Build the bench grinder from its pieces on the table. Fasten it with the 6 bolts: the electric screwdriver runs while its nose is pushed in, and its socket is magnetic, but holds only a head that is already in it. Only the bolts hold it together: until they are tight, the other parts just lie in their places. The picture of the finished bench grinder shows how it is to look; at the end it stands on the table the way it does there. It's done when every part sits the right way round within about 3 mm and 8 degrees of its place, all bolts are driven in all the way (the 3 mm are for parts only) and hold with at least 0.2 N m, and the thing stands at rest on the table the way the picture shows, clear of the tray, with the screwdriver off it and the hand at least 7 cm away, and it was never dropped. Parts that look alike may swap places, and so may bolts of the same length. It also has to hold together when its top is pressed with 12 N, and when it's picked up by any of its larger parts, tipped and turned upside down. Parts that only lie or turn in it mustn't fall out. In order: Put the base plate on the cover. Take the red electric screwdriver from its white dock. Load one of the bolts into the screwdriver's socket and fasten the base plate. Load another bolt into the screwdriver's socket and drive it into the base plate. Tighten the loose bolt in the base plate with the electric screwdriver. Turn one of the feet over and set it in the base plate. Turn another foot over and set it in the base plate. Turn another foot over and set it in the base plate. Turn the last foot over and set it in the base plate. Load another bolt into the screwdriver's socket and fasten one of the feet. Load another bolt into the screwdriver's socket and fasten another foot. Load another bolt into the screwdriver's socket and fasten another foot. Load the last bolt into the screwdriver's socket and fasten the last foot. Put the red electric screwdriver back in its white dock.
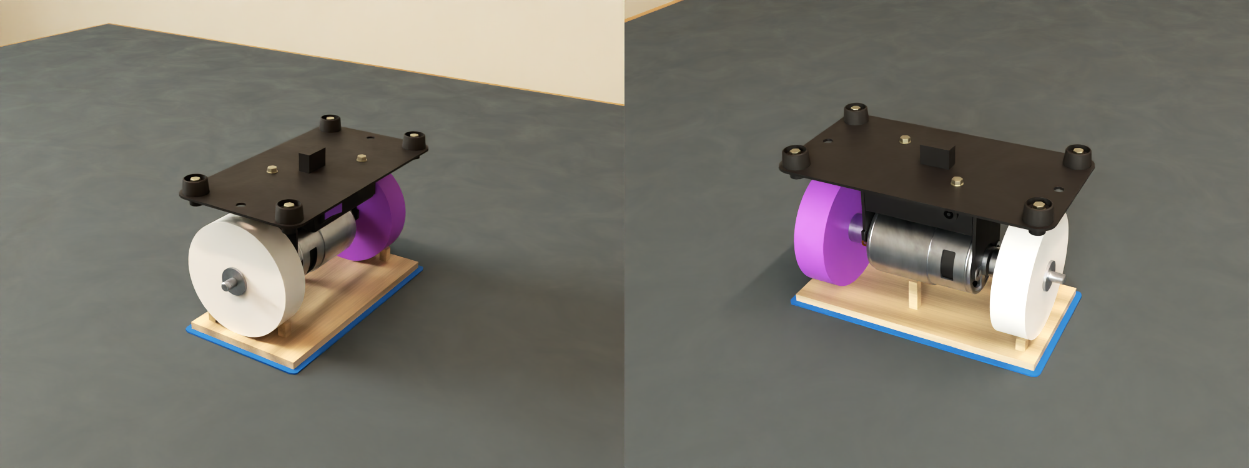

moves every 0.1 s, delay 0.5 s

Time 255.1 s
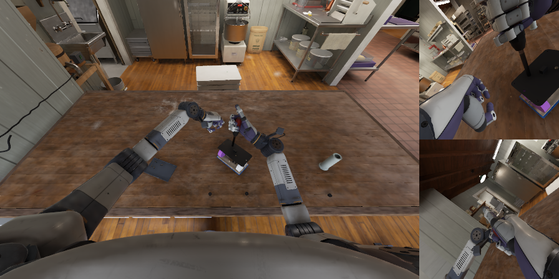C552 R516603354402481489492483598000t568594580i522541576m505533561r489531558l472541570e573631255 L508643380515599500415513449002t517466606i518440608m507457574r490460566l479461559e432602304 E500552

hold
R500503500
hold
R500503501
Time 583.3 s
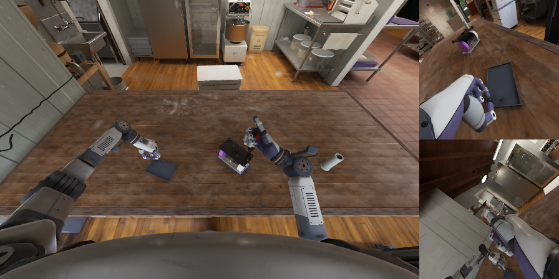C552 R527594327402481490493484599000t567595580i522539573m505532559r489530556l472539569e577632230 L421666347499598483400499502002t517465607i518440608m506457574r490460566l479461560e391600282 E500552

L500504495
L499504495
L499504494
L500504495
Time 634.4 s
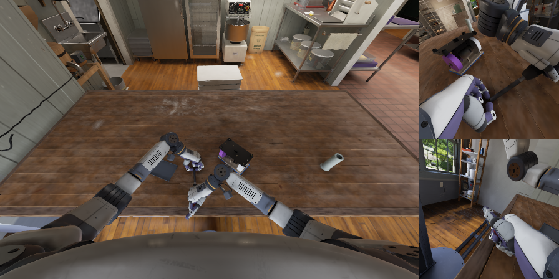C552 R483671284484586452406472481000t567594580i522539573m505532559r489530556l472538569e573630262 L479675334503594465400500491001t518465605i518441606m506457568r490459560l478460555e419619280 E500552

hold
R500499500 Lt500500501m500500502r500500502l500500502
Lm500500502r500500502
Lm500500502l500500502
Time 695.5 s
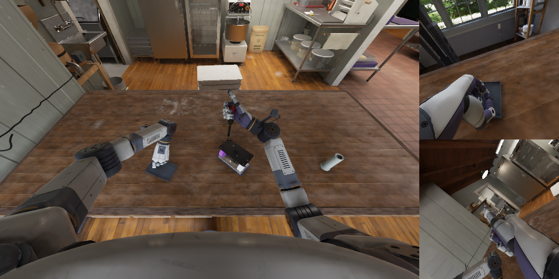C552 R506592359402490481483483597000t568594580i522539572m505532559r489530556l472538568e576626268 L427670344462592501493496600000t519459606i519447607m507455563r490457556l478458551e414594304 E500552

R473516457510483486500 L535499495506472497500
R476518456510483487500 L534500495504471496500
R479521455511483488500 L533501495502471496500i503514489
R482523455512482489500 L532501496501471496500e498509492
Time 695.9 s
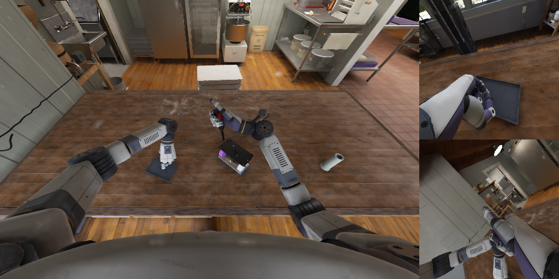C552 R493596343409509460458481589000t568594580i522539572m505532559r489530556l472538568e579624271 L439668341464593501462484591000t519459606i519447607m507455563r490457556l478458551e411597300 E500552

R485525454513482490500 L531501496499471496500
R488527455513483491500 L530500495498471495500
R491529456513483492500 L528501495497471495500
R494532457514483492500 L528502495496471494500
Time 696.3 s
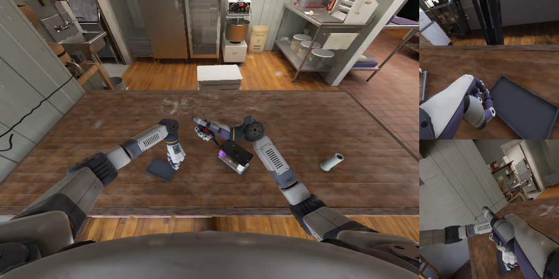C552 R484603328421528445439480577000t568594580i522539572m505532559r489530556l472538568e580623272 L451668339468595495434481573000t519459606i519447607m507455563r490457556l478458551e410600298 E500552

R497534459515483493500 L527503495494472494500t502486491
R499537461515483495500 L527505495493474494500
R501540463515483496500 L524509496493476494500
R502541465515483497500 L520512497494480495500
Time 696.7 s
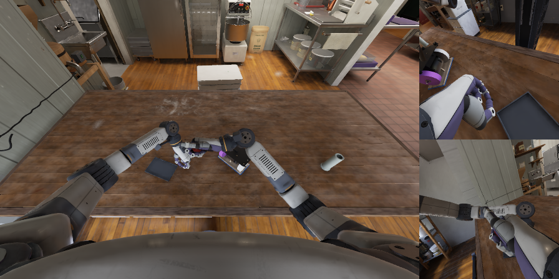C552 R479613310440546435421477557000t568594580i522539572m505532559r489530556l472538568e580623272 L463668337477596483411486543000t519459605i519447607m507455563r490457556l478458551e410603294 E500552

R504543466516483497500 L513513498496486496500
R506544469516483499500 L508510499498493498500
R508545472516483500500 L503508499
R509545475515484501500 L501504499
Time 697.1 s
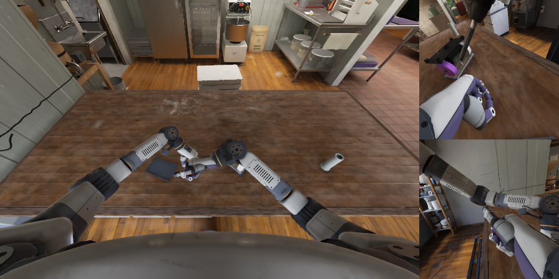C552 R479629293461564434408475530000t568594580i522539572m505532559r489530556l472538568e581625269 L475670335495595469400496505000t519459605i519447607m507455563r490457556l478458551e410610288 E500552

R509544479514485501500 L500502499500500500500
R507539487512488501500
R504531497508491501500
R502523506505495501500
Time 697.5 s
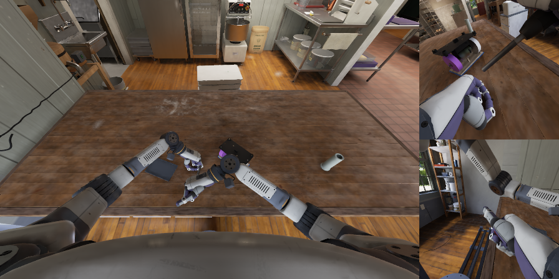C552 R482647281476578442404473504000t568594580i522539572m505532559r489530556l472538568e583626265 L480674334503594465400500492000t519459605i519447607m507455563r490457556l478458551e412613285 E500552

R500516511
R500511511
R499507509
R499504506
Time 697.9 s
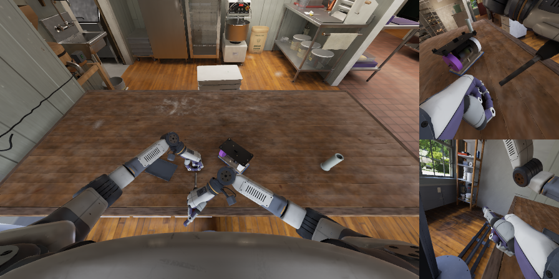C552 R485663276484585450405472483000t568594580i522539572m505532559r489530556l472538568e583627263 L480674334503594465400500491000t519459605i519447607m507455563r490457556l478458551e412613285 E500552

hold
R500500501
hold
R501500500501500500500
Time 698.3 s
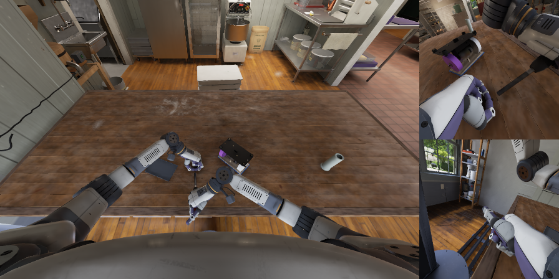C552 R485668279484586451406472481000t568594580i522539572m505532559r489530556l472538568e580627264 L480674334503594465400500491000t519459605i519447607m507455563r490457556l478458551e412613285 E500552

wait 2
R500501500
R500502500
hold
R500501500
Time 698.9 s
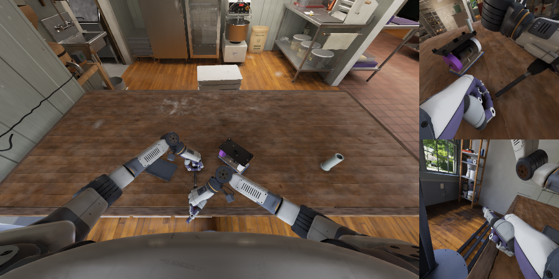C552 R485669280484586452406472481000t568594580i522539572m505532559r489530556l472538568e580627265 L480674334503594465400500491000t519459605i519447607m507455563r490457556l478458551e412613285 E500552

R500501500
R500502500
R500502500
R500502501
R500502501
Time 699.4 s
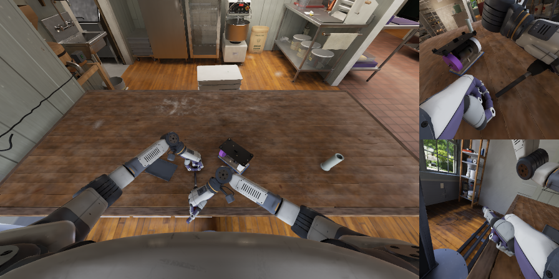C552 R485670280484586452406472481000t568594580i522539572m505532559r489530556l472538568e580627264 L480674334503594465400500491000t519459605i519447607m507455563r490457556l478458551e412613285 E500552

R500502501
R500502500
R500499500l500500498 L500499500500500500500
R500498500500500500500 Lt502486492
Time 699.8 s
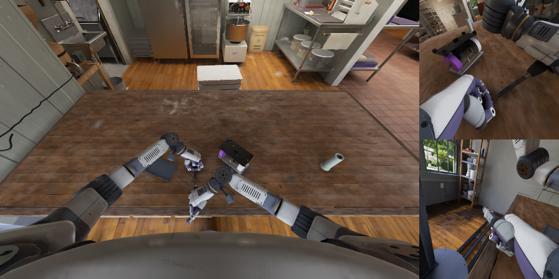C552 R485670280484586452406472481000t568594580i522539572m505532559r489530556l472538568e580627264 L480674334503594465400500491000t519459605i519447607m507455563r490457556l478458551e412613285 E500552

hold
L500500500
hold
hold
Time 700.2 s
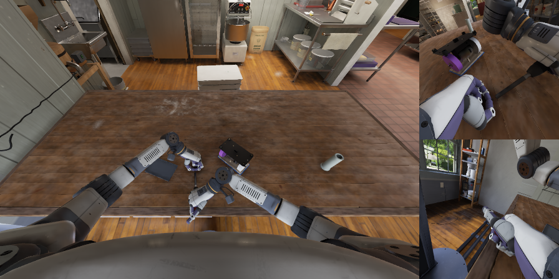C552 R485671280484587453406472481000t568594580i522539572m505532559r489530556l472538568e579627264 L480674334503594465400500491000t519459605i519447607m507455563r490457556l478458551e412613285 E500552

R500500500
R500500500500500500500 L500501500
hold
hold
L500501500
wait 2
L500502500
hold
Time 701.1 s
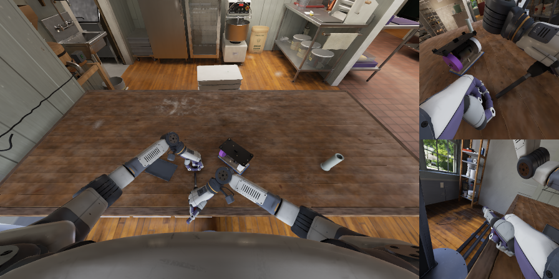C552 R485671280484586452406472481000t568594580i522539572m505532559r489530556l472537568e579627264 L480674334503594465400500491000t519459606i519447607m507455563r490457556l478458551e412613285 E500552

hold
hold
hold
hold
hold
Le506507495
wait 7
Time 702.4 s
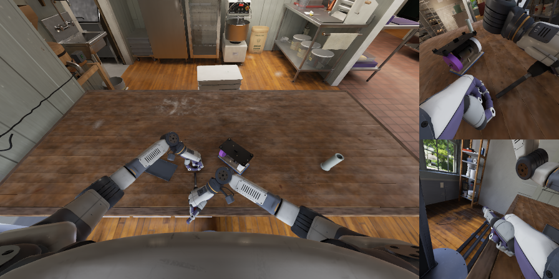C552 R485671280484586452406472481000t568594580i522539572m505532559r489530556l472537568e580627264 L480674334503594465400500491000t519459606i519447607m507455563r490457556l478458551e413614284 E500552

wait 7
R500500503
R499500506
R498499509
R498499510
R499500510
R499500510
R499500509
R499500506
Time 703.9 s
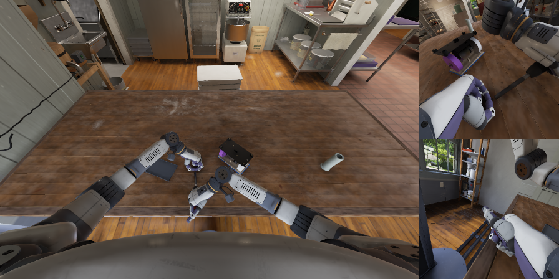C552 R484671282484586452406472481000t568594580i522539572m505532559r489530556l472537568e579627265 L480674334503594465400500491000t519459606i519447607m507455563r490457556l478458551e414614284 E500552

hold
hold
R500499503499500500500 Lt503487493
R500499504
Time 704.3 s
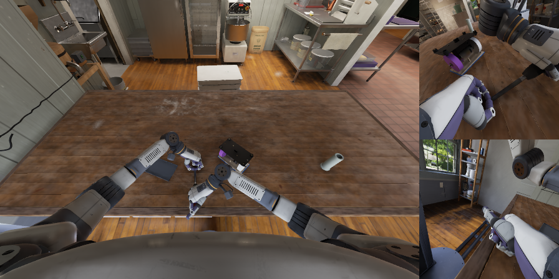C552 R484671285484586452406472481000t568594580i522539572m505532559r489530556l473537568e577627267 L480674335503594465400500491000t519459605i519447607m507455563r490457556l478458551e414614285 E500552

hold
R499500505
hold
Li503515488
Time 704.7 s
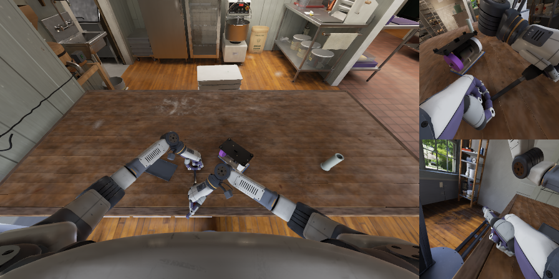C552 R484671285484586452406472481000t568594580i522539572m505532559r489530556l473537568e577627267 L480674335503594465400500491000t518459605i519447607m507455563r490457556l478458551e414614285 E500552

Lt503488494i503513489
R500500504 Lt503490496i503512491
Lt503491496i502511492m500500501r500501501l501501501
Lt503493497i502509493
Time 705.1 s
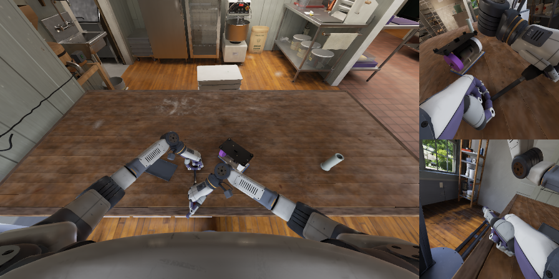C552 R484671285484586452406472481000t568594580i522539572m505532559r489530555l473537568e577627267 L480674335503594465400500491000t517459605i519447607m507455563r490457556l478458551e414614285 E500552

Lt502496499i501506496m499500502r500501502l501501502
Lt500496498i500503499m499501503r500501502l500501502
R500499504 L500503496t501495498i501504499r500501502
Rl500500497e495502497 Lt501495497m500500502l500500502
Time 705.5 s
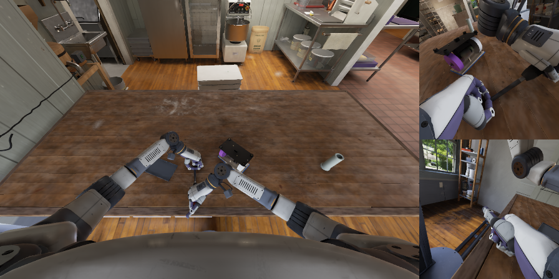C552 R483671285484587452406472481000t568594580i522539572m505532559r489530555l473537568e577627267 L480674335503594465400500491000t517459605i519447606m507455563r490457556l478458551e414614285 E500552

R500499503 Lt501494497i501505498
R500500501 Li501506498
R500500500 Li500504498m500500501r500500501
R501500499 Lt500498499i500501500m500501504r500500502l500500502
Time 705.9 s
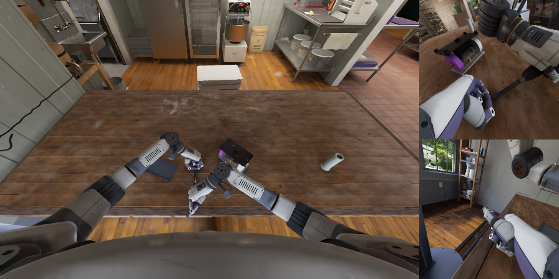C552 R483671285484586452406472481000t568594580i522539572m505532559r489530555l473537568e577627267 L480674335503594465400500491000t518459605i519448606m506456565r490458558l478459553e414614285 E500552

R501500499 Lt499506501i498493501m500500506
Lt500508502i498491502m500500502r500502504l501502504
Li498491503m500500502
Li498492504m500500502r500501503l501501503
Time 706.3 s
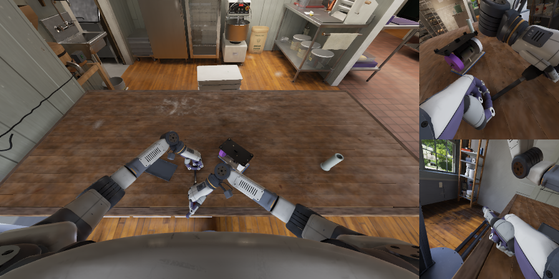C552 R484671285484586452406472481000t568594580i522539572m505532559r489530555l473537568e576627266 L480674335503594465400500491000t518458605i520449606m506456567r490459559l478459554e414614285 E500552

Lt500504501i499496501r500500502
Lt500504501m500500502l500500501
R500499500 Lr500499501
R500499499 Li499498502m500500501
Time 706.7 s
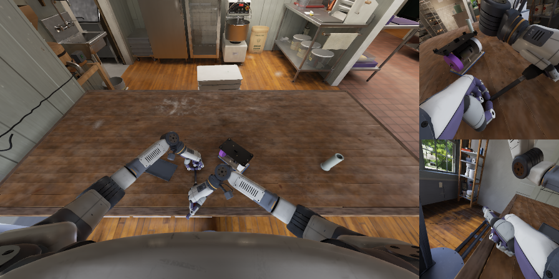C552 R484671284484586453406472481000t568594580i522539572m505532559r489530555l473537567e577628265 L480674334503594465400500491000t518464605i518441607m506456571r490460564l479461558e414614284 E500552

R500497495 L499501500i500499501
R501494488 L499499501t500498500i500502500m500500499r500500499l500500499
R501492485 L499496502t500496498i501504498m500500497r500500497l500500497
R501491485 L499493503l501500497
R501493490 L500493503t500501501i500499501m500500501r500500502l500500501
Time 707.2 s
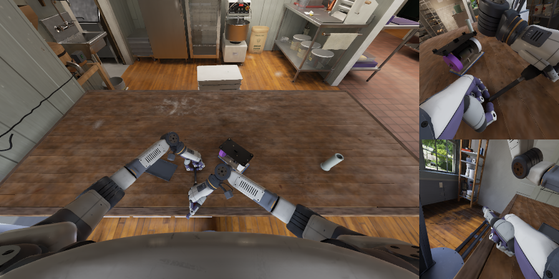C552 R484671284484586452406472481000t568594580i522539572m505532559r489530555l473537567e577628265 L480674334503594465400500491003t518466605i518439607m506456574r490460565l479461560e414614284 E500552

L500496502r500500502l500500502
hold
Lr500500501
R500499500501500500500
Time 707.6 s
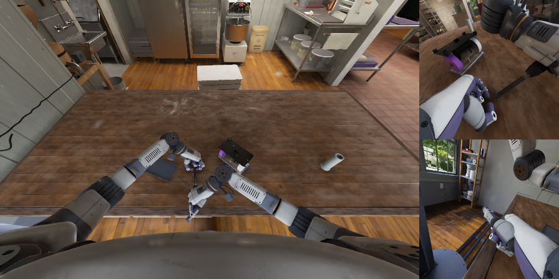C552 R484669280484586452406472481000t568594580i522539572m505532559r489530555l473537567e579628263 L480673335503594465400500491000t518464605i519441607m506456572r490460564l479461558e413614285 E500552

hold
hold
hold
hold
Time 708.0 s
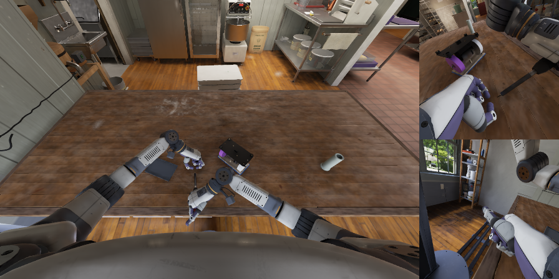C552 R484668278484586451406472481000t568594580i522539572m505532559r489530555l473537567e580628262 L480672335503594465400500491003t518466606i518439608m506457574r490460565l479461559e413614285 E500552

hold
hold
hold
hold
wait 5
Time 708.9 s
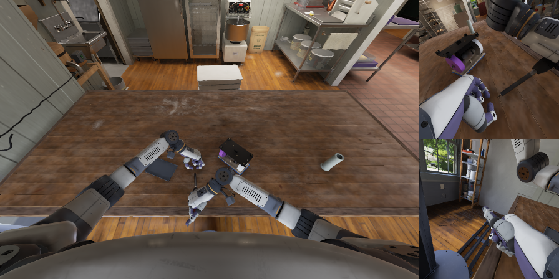C552 R484667278484586452406472481000t568594580i522539572m505532558r489530555l473537567e580628262 L480672335503594465400500491003t518466607i518439608m506457574r490460566l479461559e413614285 E500552

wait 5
R500499499
R500498496
R500494493500501500500
R498486492498503500500
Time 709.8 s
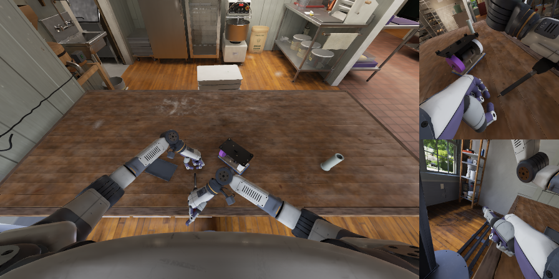C552 R484667278484586452406472481000t568594580i522539572m505532558r489530555l473537567e580628262 L480672335503594465400500491003t518466607i518439608m506457574r490460566l479461559e413614285 E500552

R496476493495507499500
R493465499492510498500
R491458506489513498500
R488454512487515499500
R487453514486516500500
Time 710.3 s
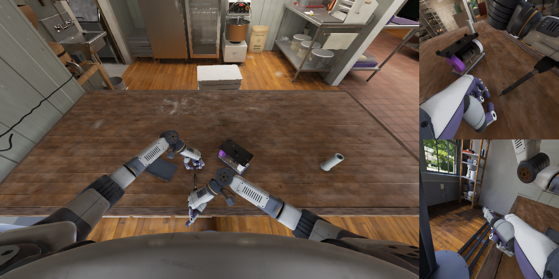C552 R484666276484586451406472482000t568594580i522539572m505532558r489530555l473537567e581628260 L480672335503594465400500491003t518466607i518439608m506457574r490460566l479461559e413614285 E500552

R488453515485517500500
R490453517485517501500
R491455520485518503500
R492456523485518504500 L500499500
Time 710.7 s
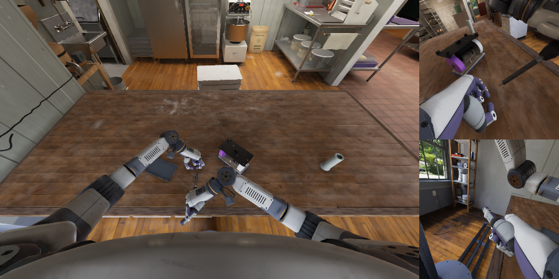C552 R481652276478580444404473499000t568594580i522539572m505532558r489530555l473537567e581628260 L480672335503594465400500491003t518466607i518439608m506457574r490460566l479461559e413614285 E500552

R495459527485518505500 L500499500500499500500
R498461530486517505500 L500497501501497500500
R500464535487516506500 L500492503502492500500
R502466537488516507500 L500485505503486499500
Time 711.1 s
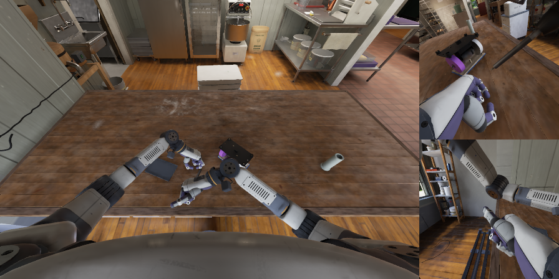C552 R476634282464568436407475525000t568594580i522539572m505532558r489530555l473537567e580628261 L480672335503594465400500491003t518466607i518439608m506457574r490460566l479461559e413614285 E500552

R505471540489516508500 L500479508505479499500
R507475541489515508500 L501476509506473499500
R509478542490515508500 L502474511507470500500
R510478544491514508500e491501503 L502475511506470500500i500501500
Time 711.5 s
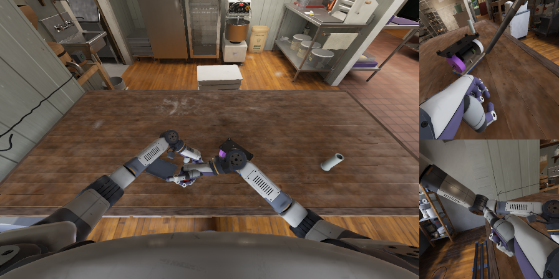C552 R474620291447553434416477548000t568594580i522539572m505532558r489530555l473537567e579628262 L480671335504594465401500490003t518466607i518439608m506457574r490460566l479461559e413614285 E500552

R513479545492515509500 L502475511506470501500
R515481545492514509500 L502476510506470501500
R519483543492515510500 L502476509507470502500
R522485542493515511500 L502477510507470503500
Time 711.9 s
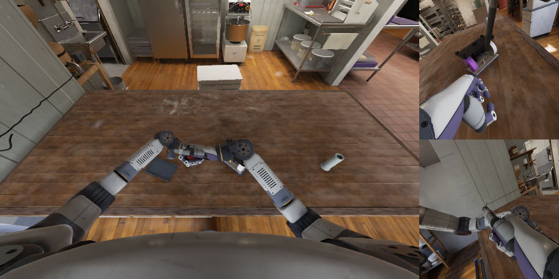C552 R475608306430537439430478568000t568594580i522539572m505532558r489530555l473537567e577628263 L480664339512596473406502465003t518466607i518439608m506457574r490460566l479461559e406614278 E500552

R524487541493516512500 L503478511506470503500
R526488540494516513500e501501498 L503479511505470504500
R529490537494517513500e506501496 L503481511505471504500
R531492534495517513500 L503483510504473505500
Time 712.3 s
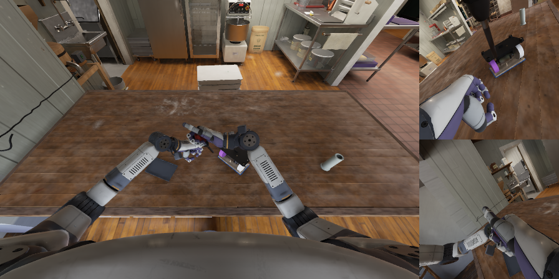C552 R480598326414519452449481584000t568594580i522539572m505532558r489530555l473537567e573628265 L481654344520598490430507429003t518466607i518440608m506457574r490460566l479461559e402617270 E500552

R528497526496515512500 L503487507503479504500
R522501519498512510500e497503490 L501491505502486503500
R513505510499507506500 L500497502501493502500
R506506505e506499497
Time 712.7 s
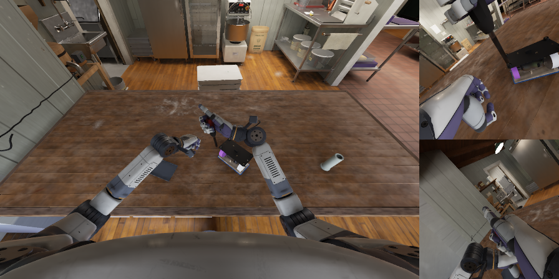C552 R487593340405502467468482593000t568594580i522539572m505532558r489530555l473537567e572629264 L482646348518598504458511410003t518466607i518440608m506457574r490460566l479461559e407621267 E500552

hold
R500501500500501500500
hold
hold
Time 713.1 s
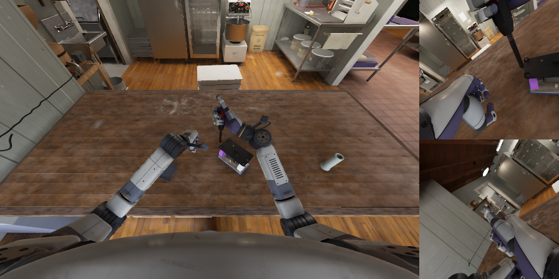C552 R499591353402484488491484598000t568594580i522539572m505532558r489530555l473537567e572630260 L482640352511599513487515402003t518466607i518440608m506457574r490460566l479461559e418625267 E500552

R499499500500500499500
hold
R500500500
hold
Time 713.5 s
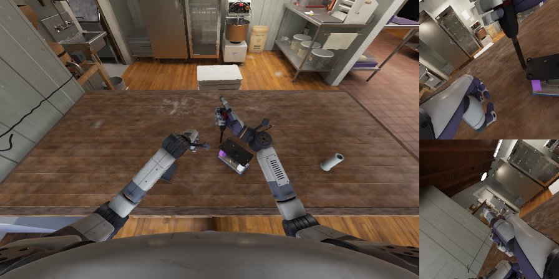C552 R500592354402482490493484598000t568594580i522539572m505532558r489530555l473537567e572630260 L482640352510599513488515402003t518466607i518440608m506457574r490460566l479461559e418625267 E500552

hold
hold
hold
hold
